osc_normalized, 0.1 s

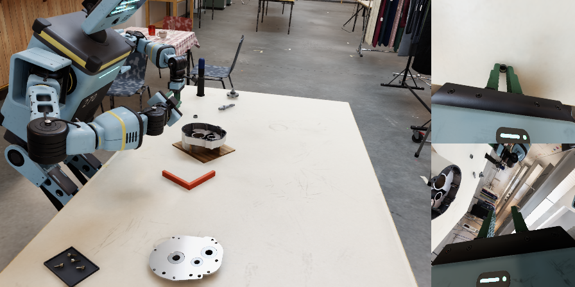R 454 -80 997, 2 100 1, -71 1 71, 35. L 311 453 777, 0 0 -100, 0 -100 0, 16. Base. Camera 817 -1297 1446, -15 89 -44, 98 19 5

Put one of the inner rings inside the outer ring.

[-0.006, 0.002, -0.003, -0.006, 0.003, 0.010, 0.37, 0.000, 0.000, 0.000, 0.000, 0.000, 0.000, 0.99, 0.000, 0.000, 0.000]
